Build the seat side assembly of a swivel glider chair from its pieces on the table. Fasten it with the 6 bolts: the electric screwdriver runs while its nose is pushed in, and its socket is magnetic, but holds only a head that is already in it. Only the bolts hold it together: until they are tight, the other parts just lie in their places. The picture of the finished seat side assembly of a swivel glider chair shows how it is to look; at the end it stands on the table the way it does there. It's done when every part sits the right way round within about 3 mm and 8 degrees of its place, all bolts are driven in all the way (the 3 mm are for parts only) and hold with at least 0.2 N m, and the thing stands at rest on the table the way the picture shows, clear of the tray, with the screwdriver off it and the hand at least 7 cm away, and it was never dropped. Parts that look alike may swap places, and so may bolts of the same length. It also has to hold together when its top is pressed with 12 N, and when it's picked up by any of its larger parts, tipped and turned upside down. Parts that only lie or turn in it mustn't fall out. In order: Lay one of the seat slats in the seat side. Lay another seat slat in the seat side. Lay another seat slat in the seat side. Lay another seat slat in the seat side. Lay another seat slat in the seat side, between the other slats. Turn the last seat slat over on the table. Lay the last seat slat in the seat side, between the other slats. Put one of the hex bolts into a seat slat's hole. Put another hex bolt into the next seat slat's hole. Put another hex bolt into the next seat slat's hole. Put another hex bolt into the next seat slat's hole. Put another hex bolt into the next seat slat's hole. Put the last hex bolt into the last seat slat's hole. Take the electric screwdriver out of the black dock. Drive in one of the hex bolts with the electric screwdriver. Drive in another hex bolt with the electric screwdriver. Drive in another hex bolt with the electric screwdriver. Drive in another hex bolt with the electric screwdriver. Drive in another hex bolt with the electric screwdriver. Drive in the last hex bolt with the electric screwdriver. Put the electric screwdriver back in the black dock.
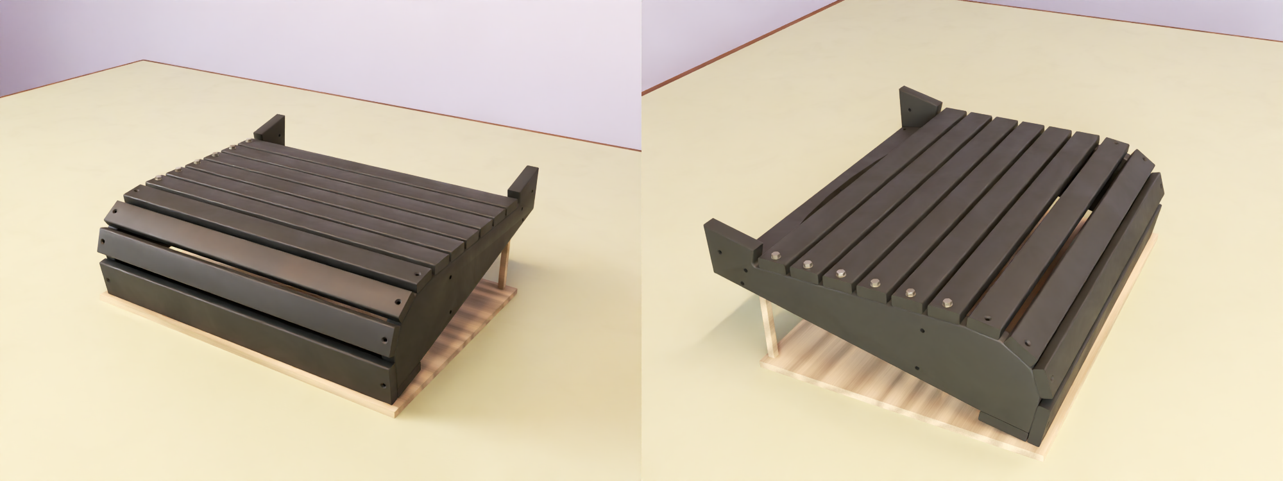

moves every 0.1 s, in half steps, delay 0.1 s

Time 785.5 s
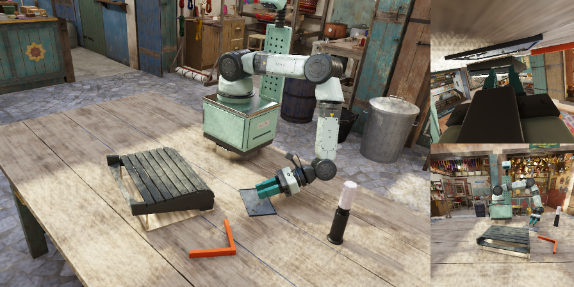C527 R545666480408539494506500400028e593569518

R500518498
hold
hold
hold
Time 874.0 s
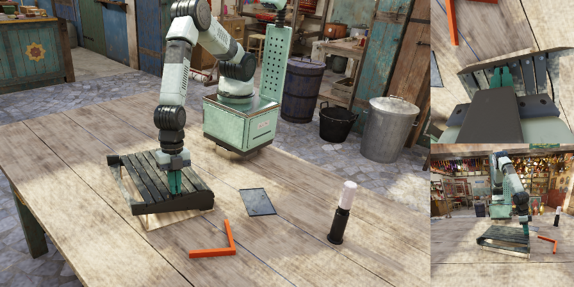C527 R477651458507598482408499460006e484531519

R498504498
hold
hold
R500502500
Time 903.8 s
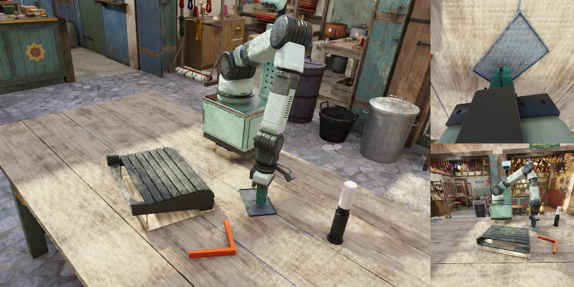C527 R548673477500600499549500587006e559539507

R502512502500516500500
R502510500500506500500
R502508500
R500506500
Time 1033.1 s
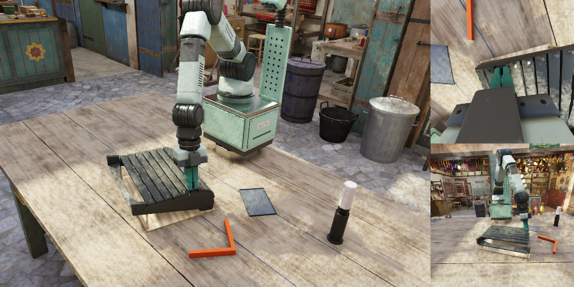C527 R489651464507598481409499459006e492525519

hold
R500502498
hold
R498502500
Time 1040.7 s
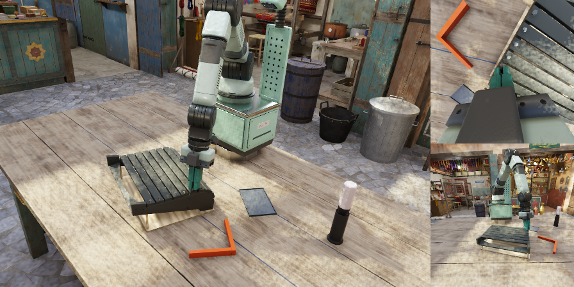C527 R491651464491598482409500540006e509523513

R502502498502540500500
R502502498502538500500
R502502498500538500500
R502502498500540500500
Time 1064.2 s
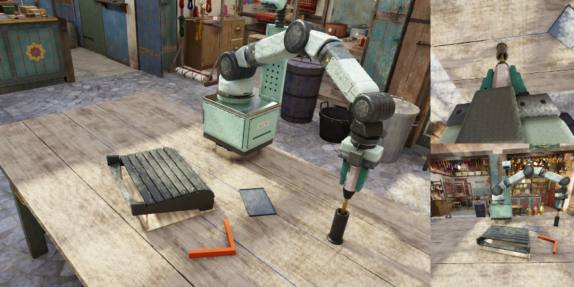C527 R601626440500600500425500567035e572542511

R498434500
R492448502500502500500
R482462503500508500500
R462480502500516500500
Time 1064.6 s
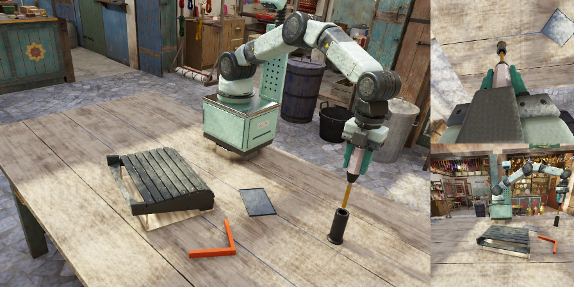C527 R600613440500600500426500568035e570536514

R444488501500522500500
R426490502500528500500
R416486502500534502500
R408486505500536502500e475464515
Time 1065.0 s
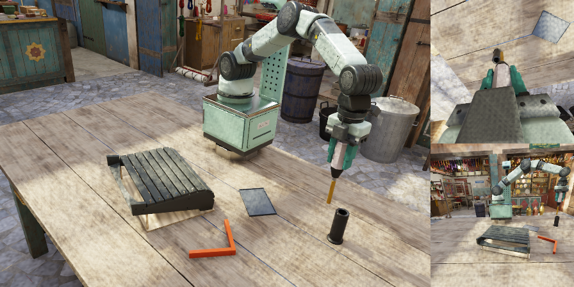C527 R587610441500600500440500580035e565530516

R404486507498536502500
R406488507500536500500
R408488503500534500500
R406488501500536502500
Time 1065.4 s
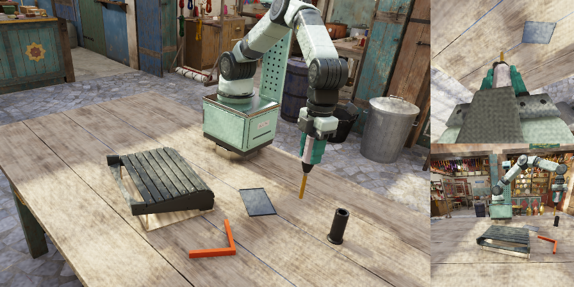C527 R566608442500600500464500593035e559522519

R406488501500536502500
R410492503500536500500
R406494503500536500500
R408494503500534502500
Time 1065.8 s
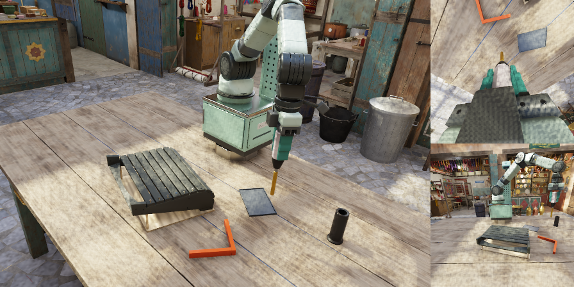C527 R546606443499600500491500600035e551519519

R406494503500536502500
R406496505500536502500
R406496505500536500500
R408496503500536500500
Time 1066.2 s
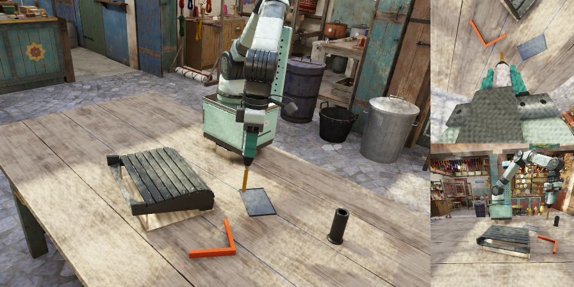C527 R526606444498600500517500598035e545518518

R410498501500536502500
R408502499500536502500
R410502501500536500500
R408502503500536500500
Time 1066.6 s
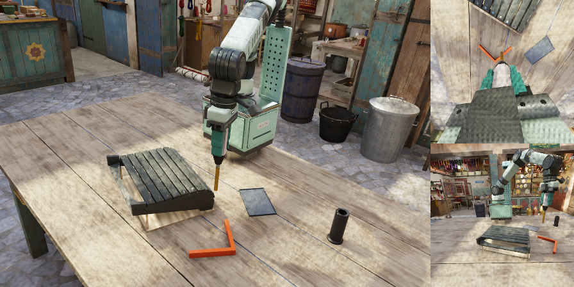C527 R506606444498600501543500590035e537519515

R408502503500536502500
R408504503500534502500e465524478
R408506503500534500500
R404506505500536500500
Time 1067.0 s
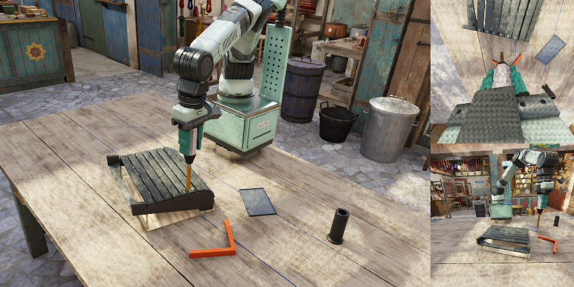C527 R486607445498600502566500575035e529523511

R412506503500534502500
R416506502500532502500
R426510502500530500500
R444520503500522500500
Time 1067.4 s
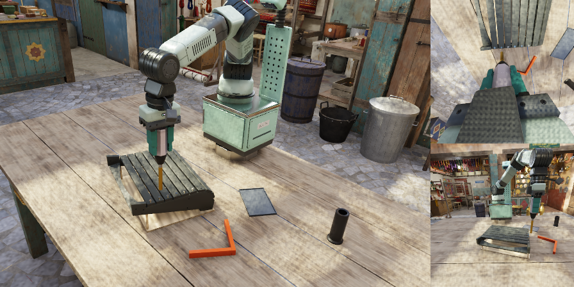C527 R467609446498600502583500556035e519530506

R462528502500514500500
R482528501500506500500
R494520500500502502500
R500510500
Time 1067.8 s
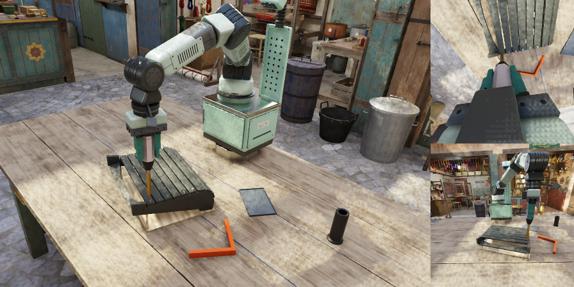C527 R460615446499600503588500548035e513535504

R500502500500500500500
R500498500
hold
hold
hold
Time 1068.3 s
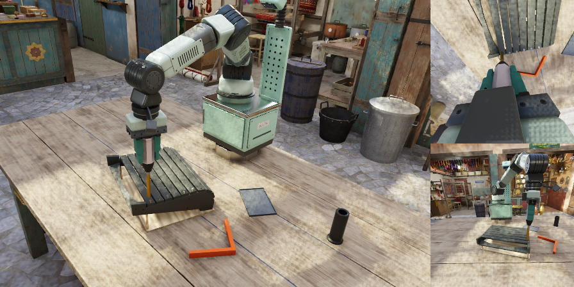C527 R460616446498600503588500548035e513535504

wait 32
R500500500
R502502498
R502504496
R502504494
hold
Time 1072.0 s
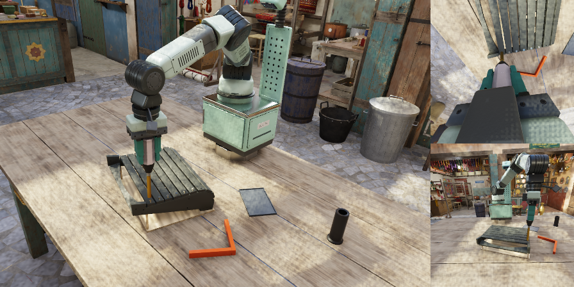C527 R460616445498600503588500548035e513536503

hold
R500498498
hold
hold
hold
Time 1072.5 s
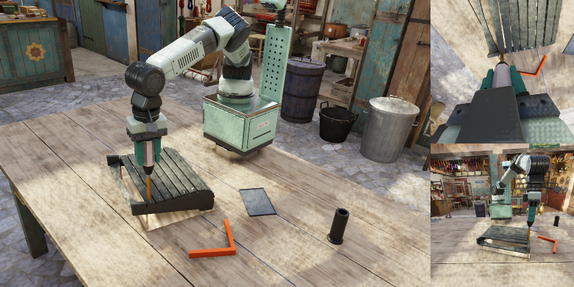C527 R460617445498600503588500548035e513537503

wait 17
R500502502
R500504502
R500504500
hold
R500502500
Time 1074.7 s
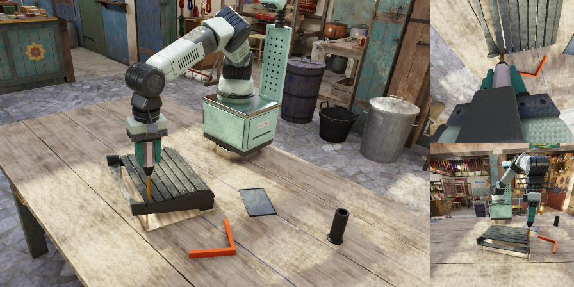C527 R460618445498600503588500548035e513537503

hold
hold
hold
R500500500
hold
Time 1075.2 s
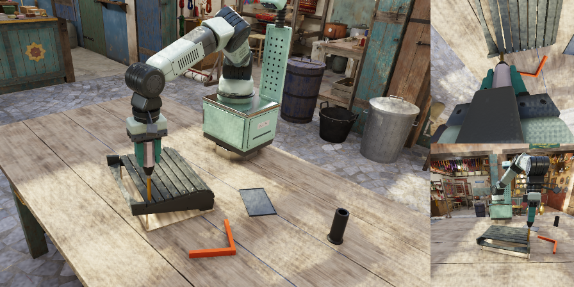C527 R460618445498600503588500548035e513537503

hold
hold
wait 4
Re484492509
hold
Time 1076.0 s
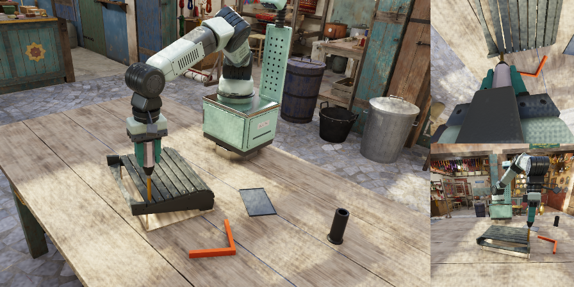C527 R460618445498600503588500548035e513537503

hold
hold
R498500496
R498500494
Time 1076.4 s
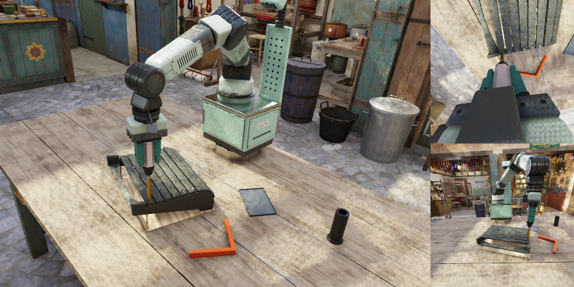C527 R460618445498600503588500548035e511536504

R502500494
R506500496
R506500502
R504500506
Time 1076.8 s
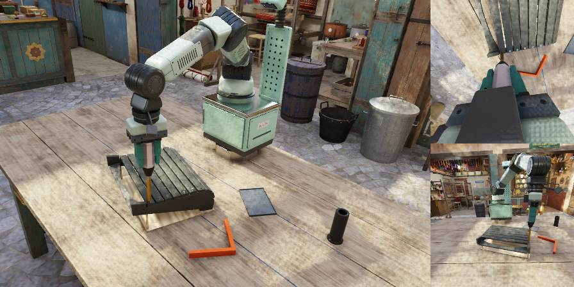C527 R460618444498600503588500548035e511536503

R500500506
R496500504
R494502502
R494500498
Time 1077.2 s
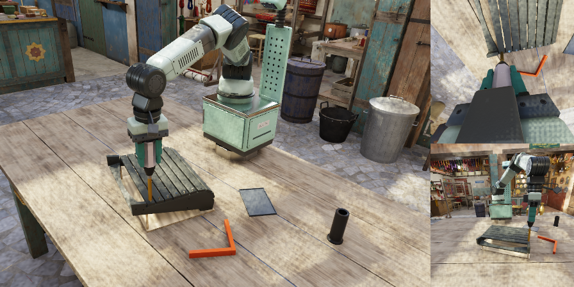C527 R460618445499600502588500548035e511535504

R498500496
R500500496
R504500498
R506500500
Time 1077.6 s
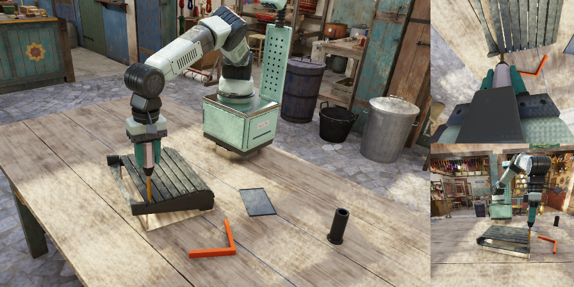C527 R460618444499600503588500548035e510536504

R504500504
R500500506
R496500504
R494500502
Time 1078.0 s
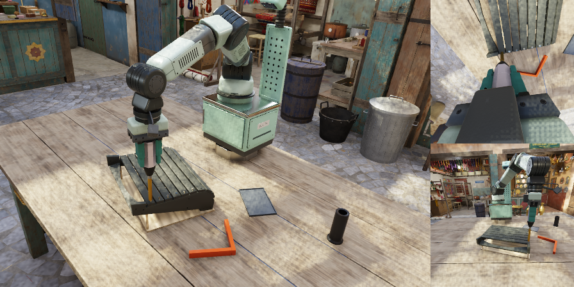C527 R461618445498600502588501548035e511535504

R494500498
R498500496
R502502498
R504500500
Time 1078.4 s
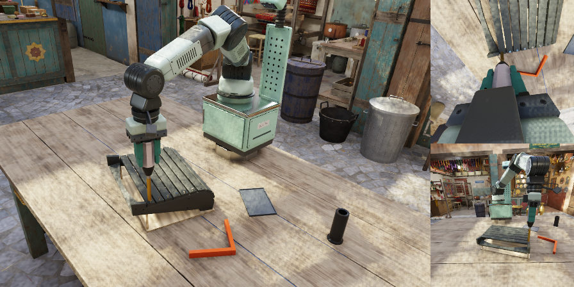C527 R460618444499600502588500548035e510536504

hold
hold
hold
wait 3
Re477490511
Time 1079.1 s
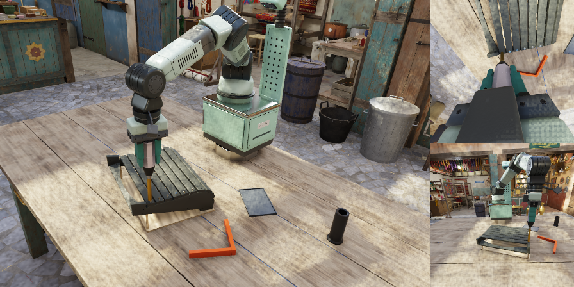C527 R460618444498600502588500548035e511536504

hold
hold
R500500502
R498500504500504500500
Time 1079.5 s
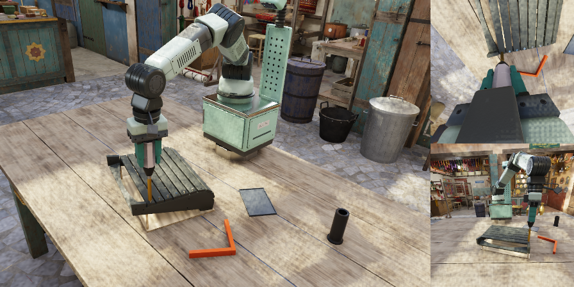C527 R460618444498600503588500548035e508534505

R496500504500508500500
R496500500500508500500
R498500496500508500500
R500500494500508500500
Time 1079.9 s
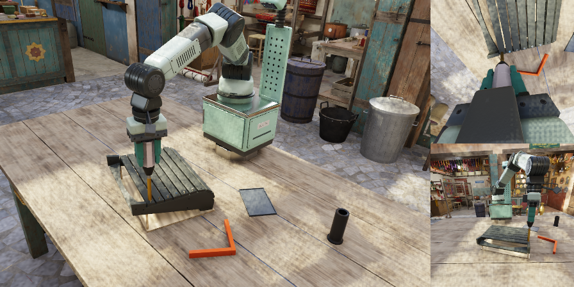C527 R460618445499600502590500544035e508534505

R502500496500508500500
R504500500500508500500
R506500502500508500500
R502500504500508500500
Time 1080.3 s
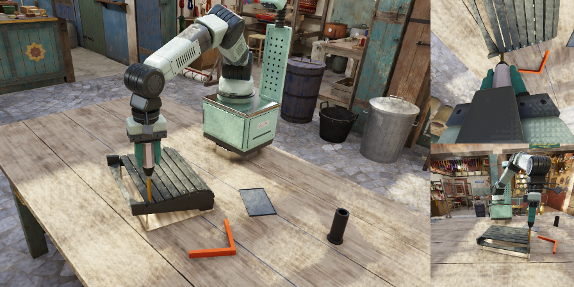C527 R460618444499600503592500538035e508535505

R500500506500508500500
R496498504500506500500
R494498502502506500500
R494500498502508500500
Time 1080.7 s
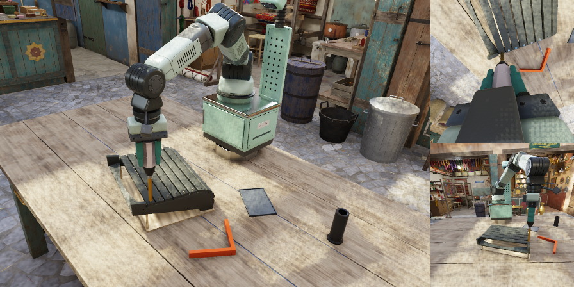C527 R460618445499600502594500533035e509534505

R496502496502508502500
R498500496502508502500
R500500498500508502500
R504502500500508502500
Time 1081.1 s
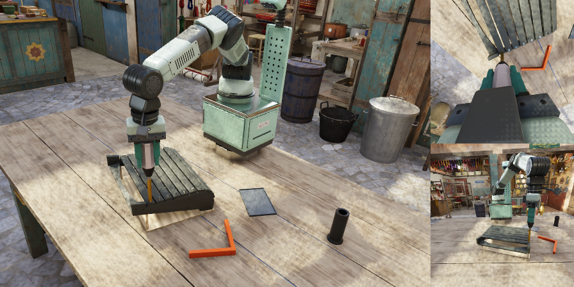C527 R460618444500600503596499528035e508536504

R504500502500508502500
R502500504500508502500
R500500506500508500500
R496502504502508500500
